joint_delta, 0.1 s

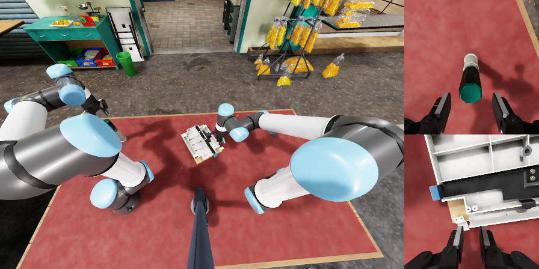R joints 22 -1 132 130 89 97, 367 -147 91, -3 2 -100, 96 26 -2, 21. L joints -35 -9 112 103 90 -155, 479 549 258, 1 0 -100, 86 -50 1, 52. Camera -89 -5 852, 56 -4 -83, -6 -100 0

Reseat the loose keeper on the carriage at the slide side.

R484495509500484574502
